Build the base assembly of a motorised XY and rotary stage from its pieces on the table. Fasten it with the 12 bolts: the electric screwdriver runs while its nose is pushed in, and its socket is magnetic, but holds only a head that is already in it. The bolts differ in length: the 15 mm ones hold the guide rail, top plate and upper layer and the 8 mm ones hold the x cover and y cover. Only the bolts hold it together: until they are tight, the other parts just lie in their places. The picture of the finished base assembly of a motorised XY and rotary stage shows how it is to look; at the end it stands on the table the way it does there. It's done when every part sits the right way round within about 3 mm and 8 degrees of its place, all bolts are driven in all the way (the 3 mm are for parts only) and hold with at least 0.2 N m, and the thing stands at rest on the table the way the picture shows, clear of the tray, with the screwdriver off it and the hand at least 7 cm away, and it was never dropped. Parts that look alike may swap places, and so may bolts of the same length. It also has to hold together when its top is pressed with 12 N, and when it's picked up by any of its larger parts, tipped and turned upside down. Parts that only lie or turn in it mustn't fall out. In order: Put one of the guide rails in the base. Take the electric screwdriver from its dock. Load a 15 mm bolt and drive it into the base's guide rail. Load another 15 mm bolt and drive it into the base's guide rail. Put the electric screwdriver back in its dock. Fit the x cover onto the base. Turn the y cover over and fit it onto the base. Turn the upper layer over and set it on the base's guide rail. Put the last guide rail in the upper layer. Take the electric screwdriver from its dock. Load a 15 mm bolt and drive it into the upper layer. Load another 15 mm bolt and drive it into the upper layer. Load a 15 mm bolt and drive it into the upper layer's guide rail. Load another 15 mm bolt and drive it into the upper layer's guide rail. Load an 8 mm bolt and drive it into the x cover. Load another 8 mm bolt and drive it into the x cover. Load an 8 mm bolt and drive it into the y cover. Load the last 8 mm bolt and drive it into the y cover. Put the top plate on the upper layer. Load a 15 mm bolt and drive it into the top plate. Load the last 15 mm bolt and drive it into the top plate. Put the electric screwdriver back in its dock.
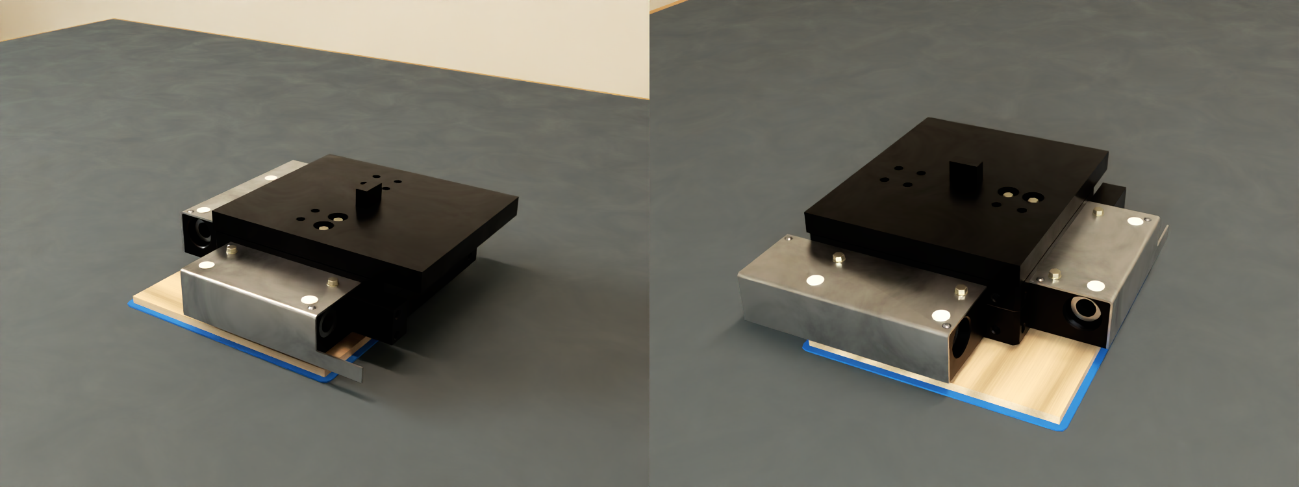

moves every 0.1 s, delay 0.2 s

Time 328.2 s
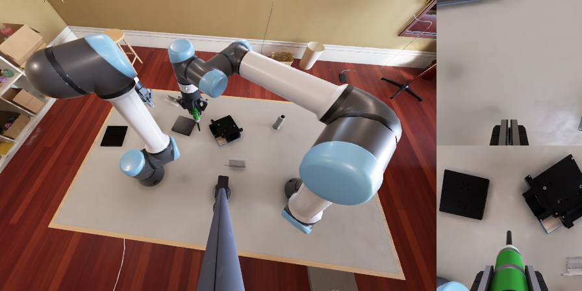C565 R473643356500600501599500488031 L391696411535591476561497579002

L543499471489503484500
L542499471489503484500
L543499470489502485500
L544499470489501486500
L545499471489501486500
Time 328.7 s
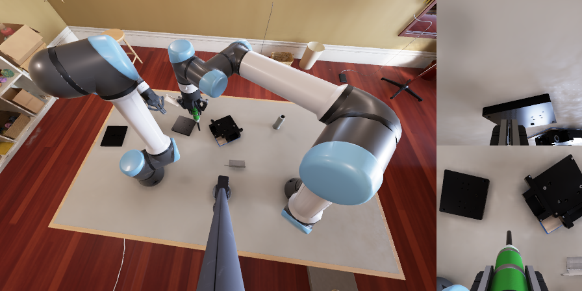C565 R473643356500600501599500488031 L414695395555572458566494575002

L545499471489500486500
L545498471489499487500
L545496470488499488500
L545496471488498489500
L543498472488498489500
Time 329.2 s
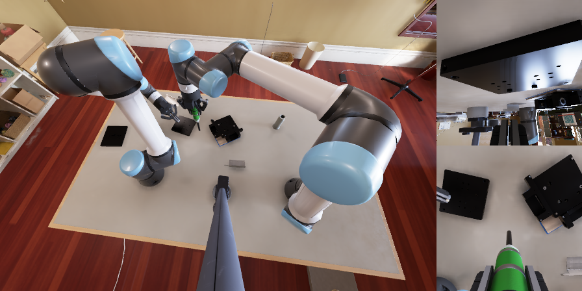C565 R473643356500600501599500488031 L438694379569547445565493576002

L543498472488497490500
L541498474489497491500
L536498477491497493500
L528496481493498495500
L518496488
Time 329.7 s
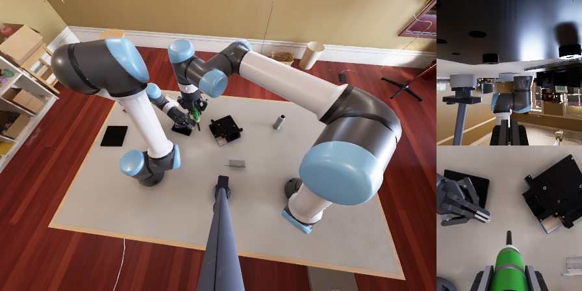C565 R473643356500600501599500488031 L462693364577521440561498579002

L510497493499499499500
L504498497
hold
hold
hold
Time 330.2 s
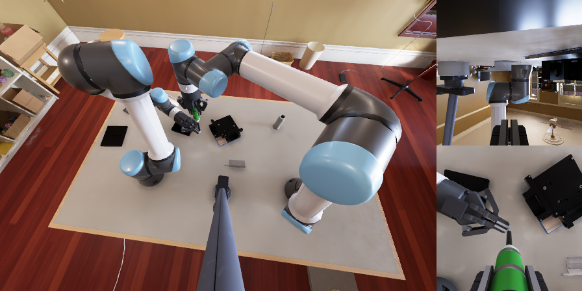C565 R473643356500600501599500488031 L471691358579514441560500580002

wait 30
R500501500
R499503500
R499505501
R499506501
R500506500
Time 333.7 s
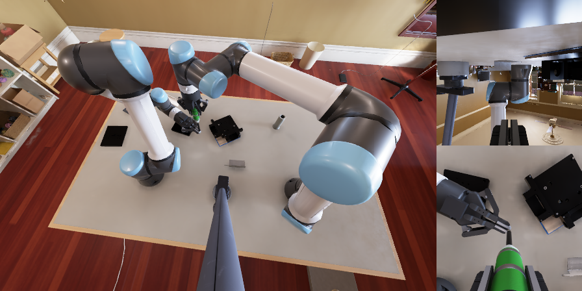C565 R473644356500600501599500488031 L471691358580514441560500580002

R500505500
R500504500
R500505500 L500499500
R500506500
hold
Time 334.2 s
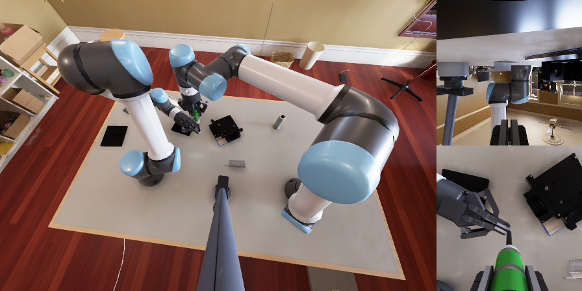C565 R473647356500600501599500488031 L471691358579514441560500580002

R500505500
R501504499
R501502499
R500499499
R500499500
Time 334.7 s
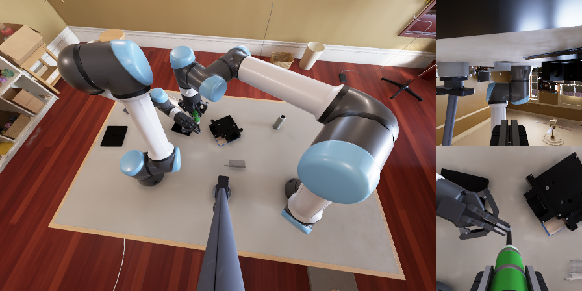C565 R473648356500600501599500488031 L471691358579514441560500580002

hold
hold
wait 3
L500500500500500500506
R500500500
R500499500
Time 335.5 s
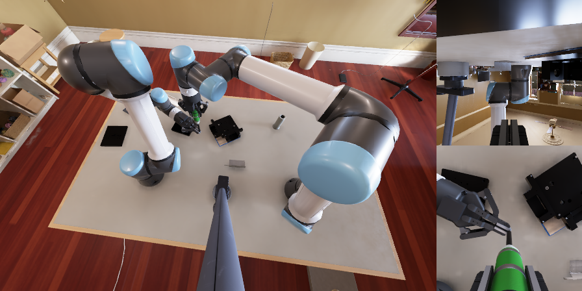C565 R473647356500600501599500488031 L471691358579514441560500580002

R500497500
hold
R500495500
R500492500
R500489500
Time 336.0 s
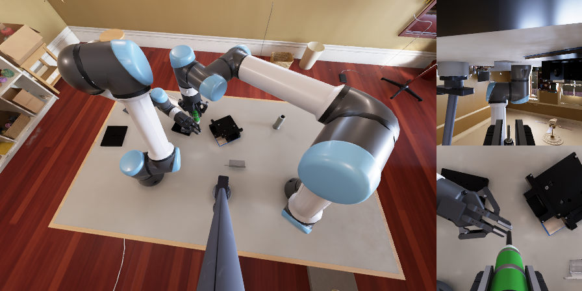C565 R473647356500600501599500488031 L471691358579514441560500580012

R500488500
R500491500
R500496500
hold
hold
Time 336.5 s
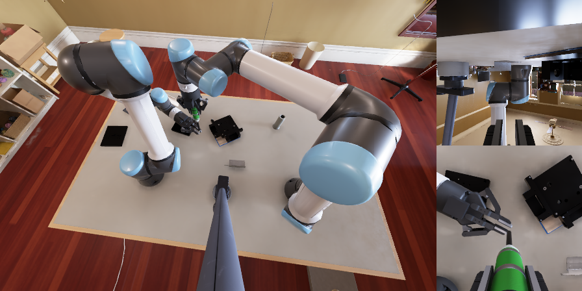C565 R473642356500600501599500488031 L471691358579514441560500580012

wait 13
L498500502
L493499505
L489497508502502500500
L486493511507505502500
L484491512513509503500
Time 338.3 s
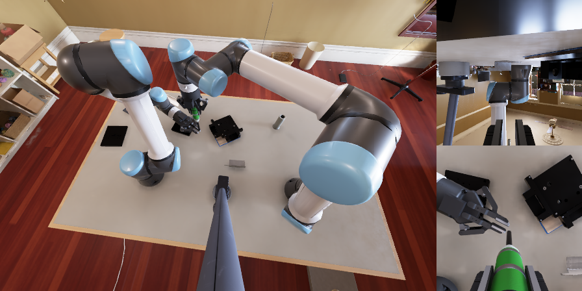C565 R473642356500600501599500488031 L469691360579514441560499580012

L486489511517512504500
R501499501 L488488509520514505500
R503499502 L488488508521515506500
R507501506 L488488508521515507500
R515504514 L489488509521515507500
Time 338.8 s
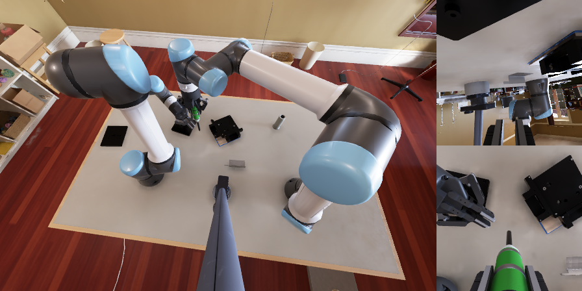C565 R474642357500600501599500488031 L461685365565538434575483564012

R524507521 L489488510521514508500
R532508526 L488488510521514508500
R536509528 L487487510521513508500
R536510529 L488487509521513508500
R535511529 L488487509522512509500
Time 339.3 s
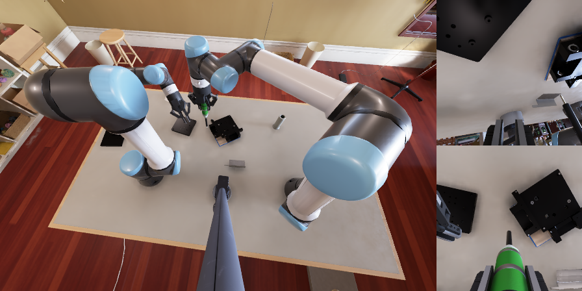C565 R486646367500600501599500488031 L455679371540570441591475533012

R533512526 L488487510522511510500
R528514520 L489487510521511509500
R518516514 L489487510521511509500
R510517509 L489488510521509510500
R504516504 L489488510521508509500
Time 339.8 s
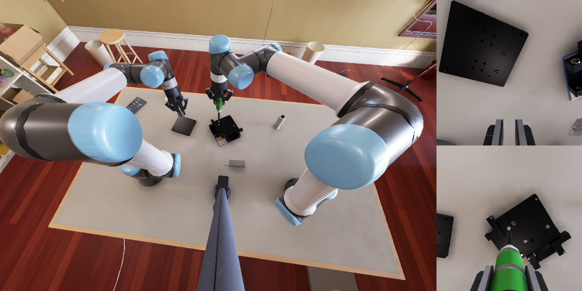C565 R503653380500600501599500488031 L448671376517593468599484504012

R501512500 L491489508518507508500
R500507499 L493492506514505506500
R500503500 L496496503508502504500
L498498501504501502500
hold
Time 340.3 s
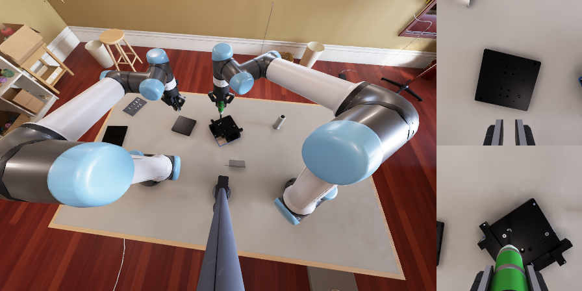C565 R504660382500600501599500488031 L443666381501600498599499489012

hold
hold
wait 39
R500499499
hold
hold
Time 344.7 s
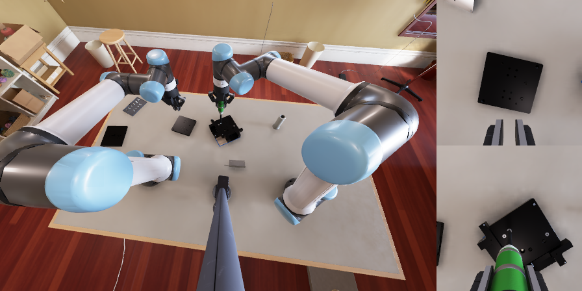C565 R504660382500600501599500488031 L443665381500600500599500488012

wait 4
R500501500
R500504500
R500506500
R500505500
R500505500
